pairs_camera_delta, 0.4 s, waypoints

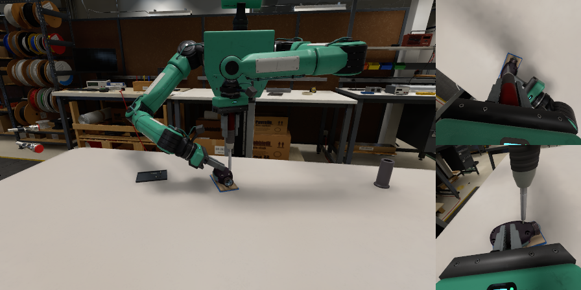R 12 79 851, 84 45 31, 18 32 -93, 10. L 41 -41 777, 1 94 33, -88 16 -45, 30. Base. Camera 1170, 0 -95 -33

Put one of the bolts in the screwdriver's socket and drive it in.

R: position x=+0 y=+2 z=+1 rotation rx=+0.1 ry=-0.1 rz=+0.3 grip=+1 | L: position x=+2 y=+1 z=-1 rotation rx=+0.0 ry=-0.1 rz=+0.1 grip=-30 | base forward=+0 left=+0 turn_left=+0.0
